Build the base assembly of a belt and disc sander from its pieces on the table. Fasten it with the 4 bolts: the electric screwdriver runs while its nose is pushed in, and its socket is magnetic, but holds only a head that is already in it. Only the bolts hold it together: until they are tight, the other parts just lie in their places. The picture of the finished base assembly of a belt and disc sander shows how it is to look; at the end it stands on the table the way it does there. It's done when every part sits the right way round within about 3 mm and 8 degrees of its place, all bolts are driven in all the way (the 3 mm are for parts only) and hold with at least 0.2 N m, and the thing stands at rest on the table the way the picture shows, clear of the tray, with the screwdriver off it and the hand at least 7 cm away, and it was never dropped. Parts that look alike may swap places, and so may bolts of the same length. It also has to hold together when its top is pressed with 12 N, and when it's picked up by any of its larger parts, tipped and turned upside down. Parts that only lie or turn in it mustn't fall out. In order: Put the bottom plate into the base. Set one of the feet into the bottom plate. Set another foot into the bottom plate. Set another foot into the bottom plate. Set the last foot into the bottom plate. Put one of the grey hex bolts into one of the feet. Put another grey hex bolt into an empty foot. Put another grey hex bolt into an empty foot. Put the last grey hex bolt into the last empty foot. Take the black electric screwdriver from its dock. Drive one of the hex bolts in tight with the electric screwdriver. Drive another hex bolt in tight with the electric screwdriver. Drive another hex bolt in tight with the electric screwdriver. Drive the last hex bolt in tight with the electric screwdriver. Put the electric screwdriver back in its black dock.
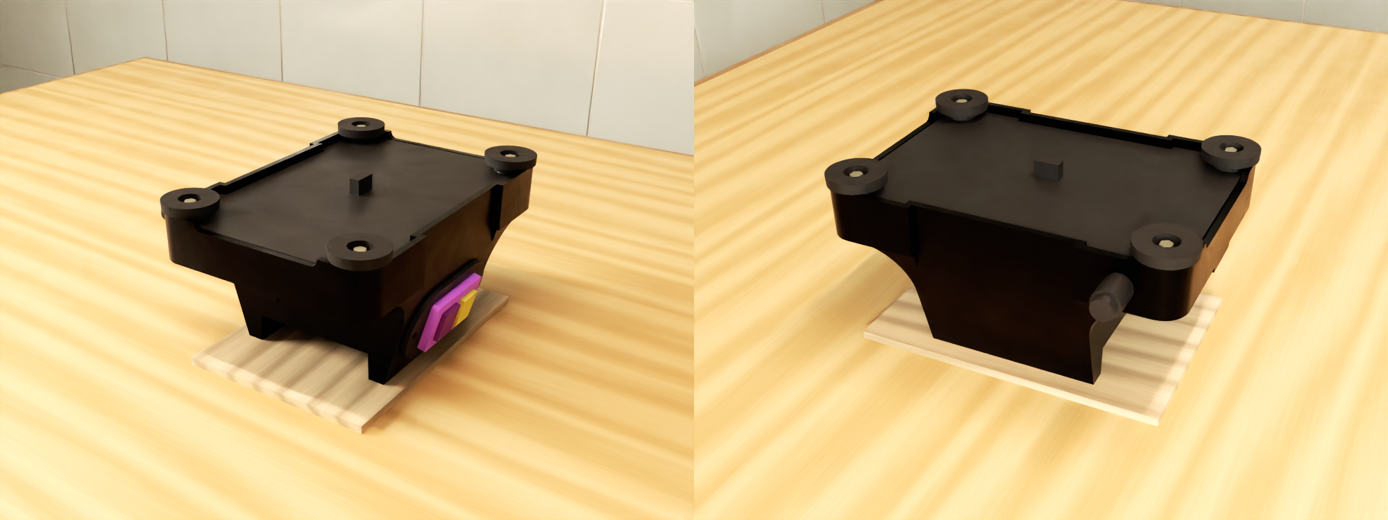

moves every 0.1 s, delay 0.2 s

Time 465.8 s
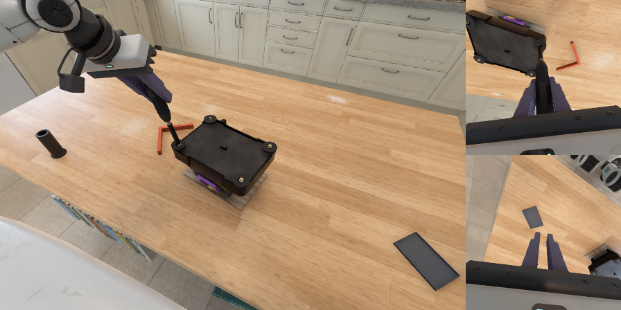C547 R600573280502597525400500506015e631542203 L456575367524585546403518518028e379538296 E525547

L505500499500500501500
L505500499500500501500
L505500499500500502500
L505501499501500502500
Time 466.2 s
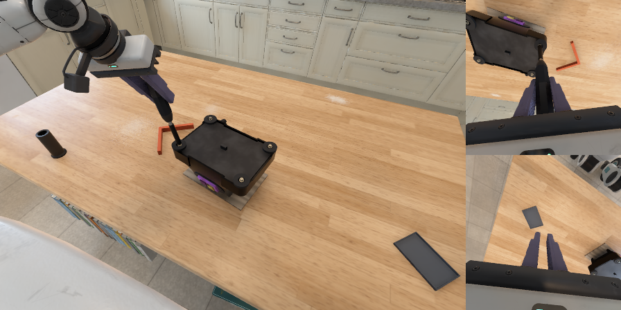C547 R600573280502597525400500506015e631542203 L458575367522586547403515518028e381539298 E525547

L506501498501500503500
L506501499500501503500
L506501499500501503500
L506501499500500503500
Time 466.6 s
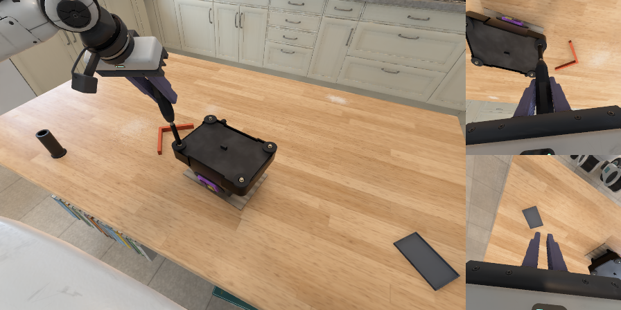C547 R600573280502597525400500506015e631542203 L460575366517586548402509518028e384540302 E525547

L506501498501500503500
L506501499501500503500
L506501499500500503500
L506501499500500502500
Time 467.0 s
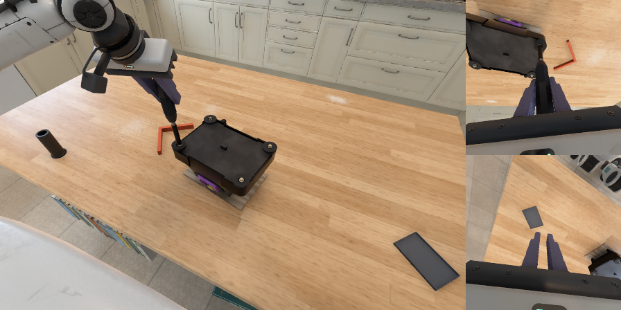C547 R600573280502597525400500506015e631542203 L462575366511586549402502518028e388541306 E525547

L505501498500500502500
L506501498501500502500
L506501499500500503500
L506501499500501503500
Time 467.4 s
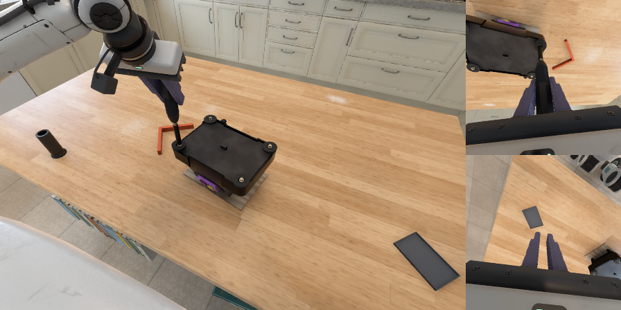C547 R600573280502597525400500506015e631542203 L464575365506586550402496518028e392541310 E525547

L505502499500500503500
L505502499500500503500
L505502499500500503500
L505502499500500502500
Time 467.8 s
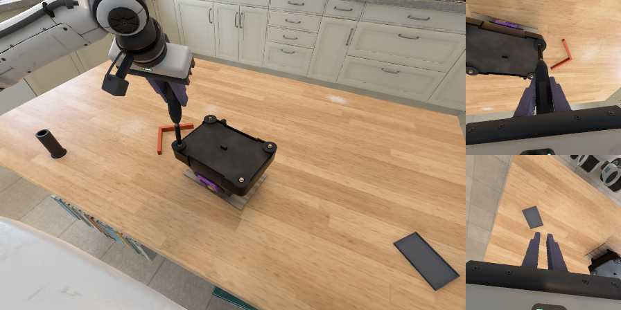C547 R600573280502597525400500506015e631542203 L466575365500586551402489518028e397542313 E525547

L504502499500500502500
L503503499500500501500
L501503500
L498503500499500498500
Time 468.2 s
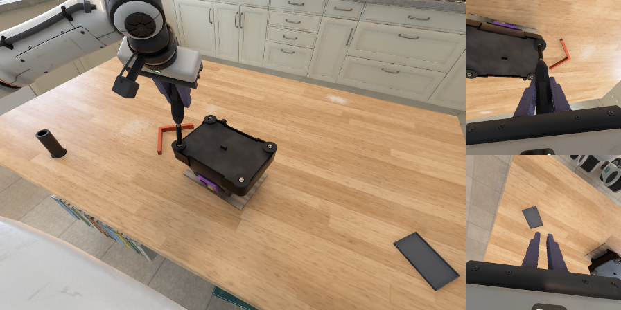C547 R600573280502597525400500506015e631542203 L467576365496585552403485518028e400542316 E525547

L496502501499500497500
L495502501499500496500
L494502501499500497500
L494502501499500497500
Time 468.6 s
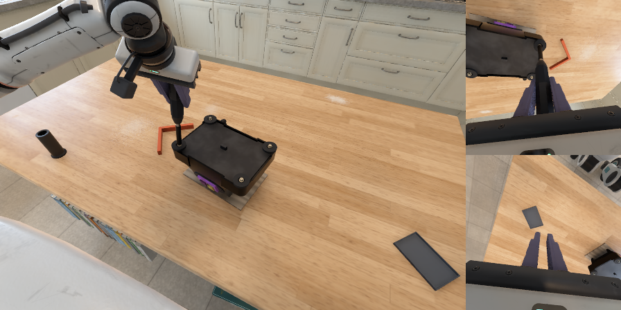C547 R600573280502597525400500506015e631542203 L466576365499586551402488518028e397542314 E525547

L494502502499500497500
L493502502499500498500
L493502502499500498500
L493502502499500498500
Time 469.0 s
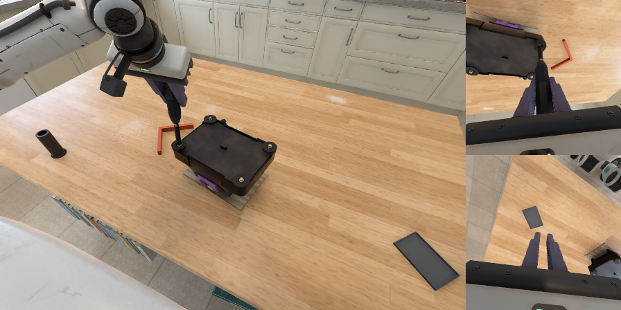C547 R600573280502597525400500506015e631542203 L464575365503586550402493519028e394542311 E525547

L493500501499500497500
L493500501500500497500
L494500501500500498500
L496500501
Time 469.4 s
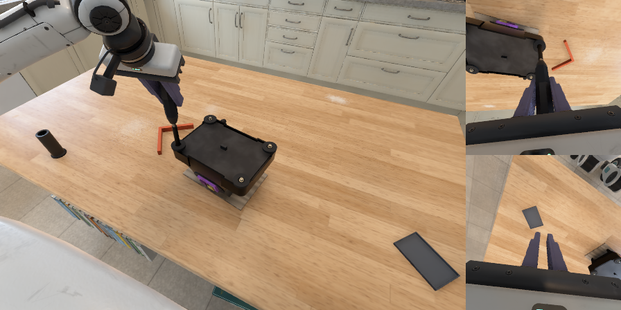C547 R600573280502597525400500506015e631542203 L462576366508587549402499519028e389541307 E525547

L498500501500499500500
L499500500
L501501500500500501500
L501502500
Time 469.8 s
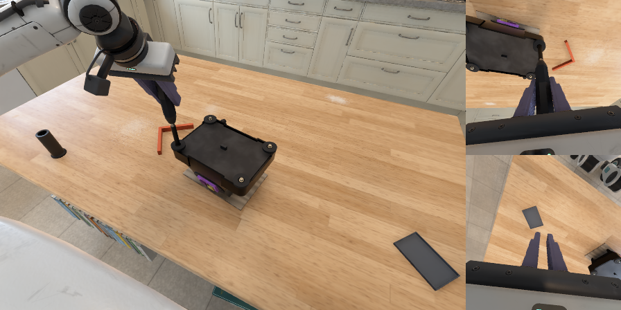C547 R600573280502597525400500506015e631542203 L461576366510587549402501518028e388541306 E525547

L501504501
L500505501
L499505501
L499505500
